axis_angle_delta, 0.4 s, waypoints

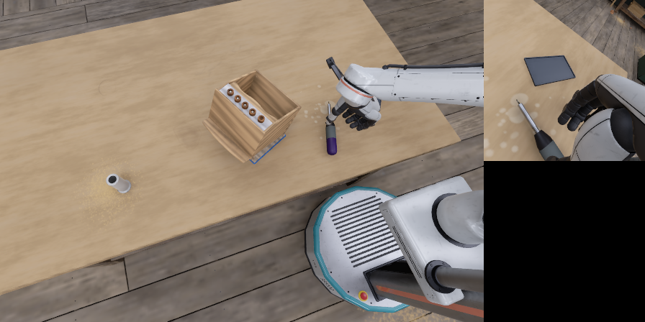R 501 217 91, 5 16 -99, 5 -99 -15, 56, tips 21 28 177, 30 105 178, 6 105 178, -18 106 173, -39 109 155. Base. Camera 198 706 838, 32 -14 -94, -32 -95 3

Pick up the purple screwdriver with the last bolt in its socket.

position: -2.5 1.0 -1.5; rotation: 0.05 0.05 -1.00 22.7; gripper: 5.6; thumb: 0.0 0.0 0.0; index: 0.0 0.0 0.0; middle: 0.0 -0.1 0.0; ring: 0.0 0.0 0.0; little: 0.0 0.0 0.0
